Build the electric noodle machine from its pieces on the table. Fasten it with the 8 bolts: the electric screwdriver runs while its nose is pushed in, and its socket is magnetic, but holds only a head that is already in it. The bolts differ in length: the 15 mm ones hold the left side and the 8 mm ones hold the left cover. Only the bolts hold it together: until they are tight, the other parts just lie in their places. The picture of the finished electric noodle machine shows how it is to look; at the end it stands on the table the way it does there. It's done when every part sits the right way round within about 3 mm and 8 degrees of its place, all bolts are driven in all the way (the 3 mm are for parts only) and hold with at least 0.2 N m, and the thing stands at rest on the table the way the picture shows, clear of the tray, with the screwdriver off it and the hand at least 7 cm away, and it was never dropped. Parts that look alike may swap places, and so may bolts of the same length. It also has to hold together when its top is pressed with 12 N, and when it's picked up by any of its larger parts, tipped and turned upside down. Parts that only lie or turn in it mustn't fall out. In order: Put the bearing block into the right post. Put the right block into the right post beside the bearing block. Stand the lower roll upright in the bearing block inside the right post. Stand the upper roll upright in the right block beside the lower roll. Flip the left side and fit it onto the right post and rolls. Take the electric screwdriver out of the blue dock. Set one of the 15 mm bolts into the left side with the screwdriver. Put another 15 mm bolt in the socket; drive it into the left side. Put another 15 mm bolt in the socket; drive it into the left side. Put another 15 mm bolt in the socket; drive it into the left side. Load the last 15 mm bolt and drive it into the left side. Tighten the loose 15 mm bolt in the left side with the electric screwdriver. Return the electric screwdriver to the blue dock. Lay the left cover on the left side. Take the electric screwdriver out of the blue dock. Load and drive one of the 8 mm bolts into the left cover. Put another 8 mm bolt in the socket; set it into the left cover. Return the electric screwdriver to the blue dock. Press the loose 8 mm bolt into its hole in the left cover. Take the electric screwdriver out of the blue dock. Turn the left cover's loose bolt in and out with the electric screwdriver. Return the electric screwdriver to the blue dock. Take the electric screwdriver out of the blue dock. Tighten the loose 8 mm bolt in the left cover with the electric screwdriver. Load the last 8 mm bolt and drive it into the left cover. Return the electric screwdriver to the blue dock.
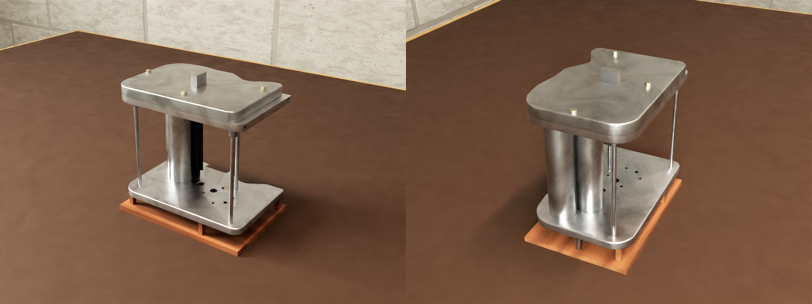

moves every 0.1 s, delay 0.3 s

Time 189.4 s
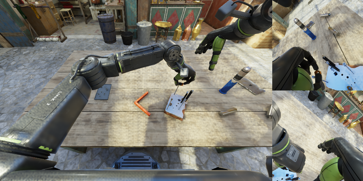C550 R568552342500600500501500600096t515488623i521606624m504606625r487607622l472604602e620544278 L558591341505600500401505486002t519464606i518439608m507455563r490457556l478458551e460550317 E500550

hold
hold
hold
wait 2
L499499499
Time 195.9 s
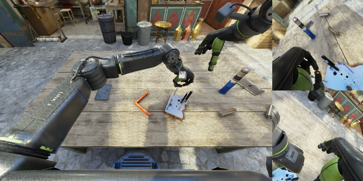C550 R568553342500600500501500600096t515488623i521606624m504606625r487607622l472604602e621544278 L558594341506600500401505486002t518465606i518440608m507455563r490457556l478458551e459551317 E500550

L496525500
L497529500
L498531500
L500530499e504514497
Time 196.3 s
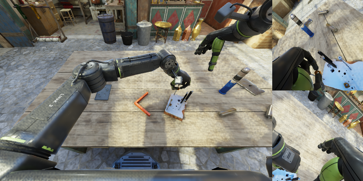C550 R568553342500600500501500600096t515488623i521606624m504606625r487607622l472604602e621544278 L557601341505600500401505486002t518465606i518440608m507455563r490457556l478458551e458555317 E500550

L500529497
L499526498
L499523499
L499518499
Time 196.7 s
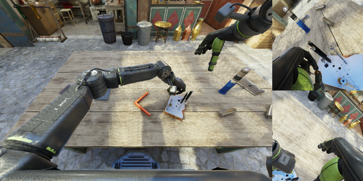C550 R568553342500600500501500600096t515488623i521606624m504606625r487607622l472604602e621544278 L556614342505600500401505486002t518465606i518440608m507455563r490457556l478458551e458563316 E500550

L499514500
L499511500
L499509499
L499507498
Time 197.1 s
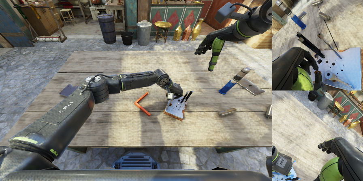C550 R568553342500600500501500600096t515488623i521606624m504606625r487607622l472604602e621544278 L557625341505600500401505486002t518465606i518440608m507455563r490457556l478458551e459568314 E500550

L499505499
L499503499
L500501499
hold
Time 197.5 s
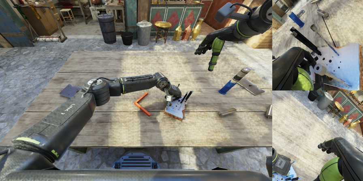C550 R568553342500600500501500600096t515488623i521606624m504606625r487607622l472604602e621544278 L556629341505600500401505486002t518465606i518440608m507455563r490457556l478458551e460571313 E500550

L499499499
hold
hold
hold
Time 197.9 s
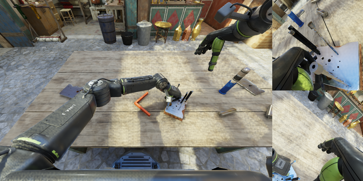C550 R568553342500600500501500600096t515488623i521606624m504606625r487607622l472604602e621544278 L557631342506600500401505486002t518465606i518440608m507455563r490457556l478458551e460572313 E500550

hold
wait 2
Lt500496498i500504498
Lt500499500i500501500
Lt500502500i500498500
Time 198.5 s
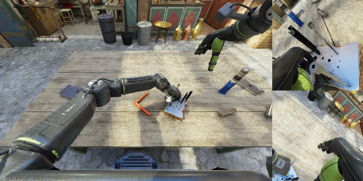C550 R568553342500600500501500600096t515488623i521606624m504606625r487607622l472604602e621544278 L557631342505600500401505486002t518465606i518440608m507455563r490457556l478458551e460572313 E500550

Lt500504500i500496500
Lt500507500i500494500m500500501r500500501l500500501
Lt499506500i499495500m500501505r500501504l501502503
Lm500502507r500503505l501503504
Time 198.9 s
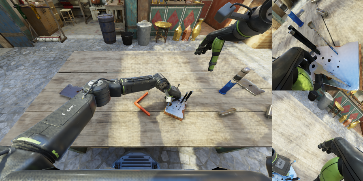C550 R568553342500600500501500600096t515488623i521606624m504606625r487607622l472604602e621544278 L557631342505600500401505486002t518465606i518439608m507455563r490457556l478458551e460572313 E500550

Lt499502500m500501507r500502506l501502505
L499498499m500500506r500500504l500501504
L499497499r500500504l500500503
L499494499r500500502
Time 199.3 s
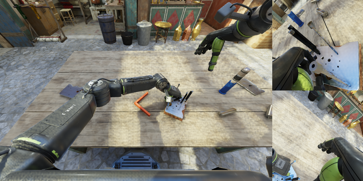C550 R568553342500600500501500600096t515488623i521606624m504606625r487607622l472604602e621544278 L557631342505600500401505486012t518471606i517433608m507456567r490459559l479460554e460572313 E500550

L499490499m500500501r500500502l500500502
L499484499r500500502
L498475499
L498468498e498480506
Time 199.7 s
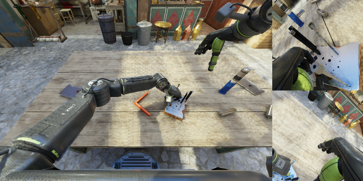C550 R568553342500600500501500600096t515488623i521606624m504606625r487607622l472604602e621544278 L557630342505600500401505486013t517472606i517433608m507457573r490460564l479461558e460572313 E500550

L500462499
L500458500
L498457500
L496459500
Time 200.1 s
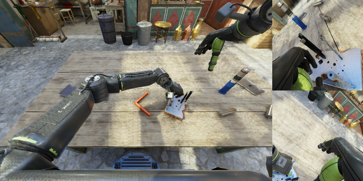C550 R568553342500600500501500600096t515488623i521606624m504606625r487607622l472604602e620544278 L556620342506600500401506486012t517472606i517433608m507457574r490460566l478461559e458566315 E500550

L498464499
L500470498e504481501
L500479497
L499487499
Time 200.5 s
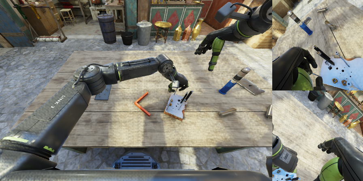C550 R568553342500600500501500600096t515488623i521606624m504606625r487607622l472604602e620544278 L556603342506600500401506486012t517472606i517433608m507457574r490460566l478461560e457557317 E500550

L499494499
hold
hold
hold
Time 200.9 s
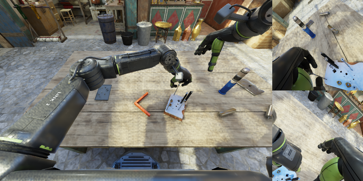C550 R569557339500600500502500600096t515488623i521606624m504606625r487607622l472604602e621548275 L557598339505600500401505486012t517472606i517433608m507457574r490460566l478461560e458555315 E500550

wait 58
B500496500
B498488500
B497479500
B495470500
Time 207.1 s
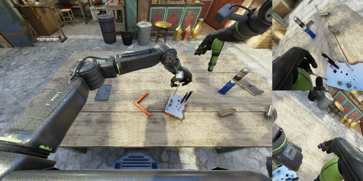C550 R569557339500600500502500600096t515488623i521606624m504606625r487607622l472604602e622548275 L557597339506600500401506486012t517472606i517433608m507457574r490460566l478461560e459555315 E500550

B494462501
B493455501
L500499499 B493450500
B493446500
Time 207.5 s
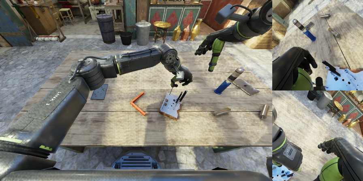C550 R571554338501600500500500600096t515488623i521606624m504606625r487607622l472604602e623545274 L559595337506600500401506485012t517472606i517433608m507457574r490460566l478461560e459552312 E500550

B492444501
B491443501
B491443501
B492446500
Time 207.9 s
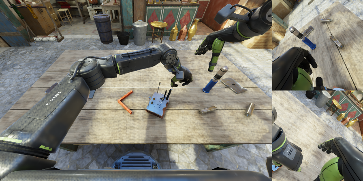C551 R574562334500600500499500600096t515488623i521606624m504606625r487607622l472604602e625553271 L563603334506600500401506484012t517472606i517433608m507457574r490460566l478461560e461560307 E500550

B493450500
B494455500
L497499500500500500500 B494461501
B495469501
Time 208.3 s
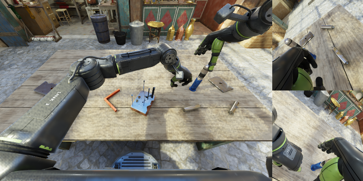C550 R574554341500600500500500600096t515488623i521606624m504606625r487607622l472604602e624545278 L562595340505600500401505485012t517472606i517433608m507457574r490460566l478461560e460552315 E500550

B497477500
B498486500
hold
hold
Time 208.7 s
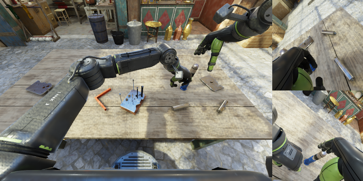C550 R571556336500600500500500600096t515488623i521606624m504606625r487607622l472604602e622547274 L559597336505600500401505485012t517472606i517433608m507457574r490460566l478461560e458554311 E500550

hold
hold
hold
L501499498
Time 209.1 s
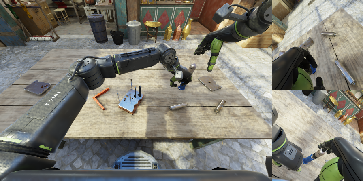C550 R568560337500600500500500600096t515488623i521606624m504606625r487607622l472604602e621551275 L556600338505600500401505485012t517472606i517433608m507457574r490460566l478461560e457558312 E500550

hold
hold
hold
hold
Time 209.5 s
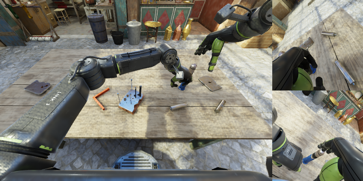C550 R569560337500600500500500600096t515488623i521606624m504606625r487607622l472604602e622551274 L557601337505600500401505485012t517472606i517433608m507457574r490460566l478461560e458558312 E500550

hold
hold
hold
hold
hold
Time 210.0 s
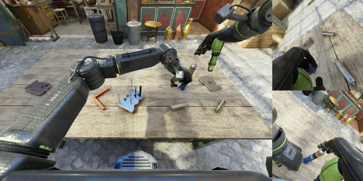C550 R569560337500600500500500600096t515488623i521606624m504606625r487607622l472604602e622551274 L557600337505600500401505485012t517472606i517433608m507457574r490460566l478461560e458558312 E500550

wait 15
Rr500499500
Ri501500500m501500500r500482501l500494503
Ri502500500r501452490l503467507
Ri502500500m502500500r502438461l507440489
Rr502456449l507443460
Rr502482460l502470454
Rl501494471
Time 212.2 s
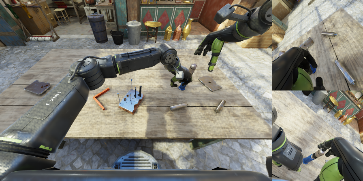C550 R569560337500600500500500600096t515488623i522605624m505606625r488585622l472594607e622551274 L557601337505600500401505485012t517472606i517433608m507457574r490460566l478461560e458558312 E500550

Rl500501489
Rr500500495l501501496
hold
Rr500500498
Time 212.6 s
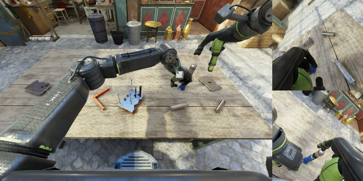C550 R569560337500600500500500600096t515488623i523606624m506606625r490540571l478538564e622551274 L557601337505600500401505485012t517472606i517433608m507457574r490460566l478461560e458558312 E500550

Rr500500499
hold
R500499499t500507501i501490501m500493500
R504502499500498500500t500512501i501485501m500488500
R510506500500496500500t500514501i500486500m500488500
R518512500500494500500t500513500i500489500m500488500
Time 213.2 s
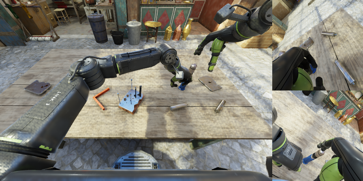C550 R569560337500600500500500600096t515488623i523605624m506606625r490540566l479539560e622551274 L557601337505600500401505485012t517472606i517433608m507457574r490460566l478461560e458558312 E500550

R526518501500492500500t500513500i500488500m500488500
R532523502500489500500t500512500i500494500m500488500
R535526503501488500500t500506500i500495500m500495500
R538527503501487500500t500504500i500498500m500495500
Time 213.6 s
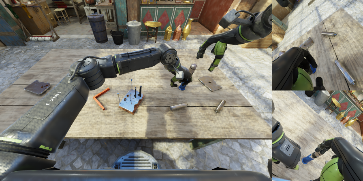C550 R573563338500600500495500600073t515503624i524589625m506593625r490540566l479539560e625553269 L557600337505600500401505485012t517472606i517433608m507457574r490460566l478461560e458558312 E500550

R540527503500487500500t500503500i500496500m500498500l500500499
R540526502500487500500t500511499i499493500m500494499r500501498l500500497
R539526502501487500500t501519497i499490499m500490498r500500497
R539527502501487500500t500498500i500502500m501500500r500500501l500500501
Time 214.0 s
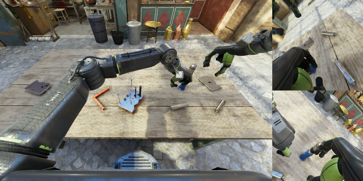C550 R588574339500600500478500598053t515513624i524581625m506582625r490540566l479539560e630556256 L557600337505600500401505485012t517472606i517433608m507457574r490460566l478461560e458558312 E500550

R539528503500487499500m500503501l500500502
R539527503500487499500
R537526504501487500500
R538527503501487500500t500498500
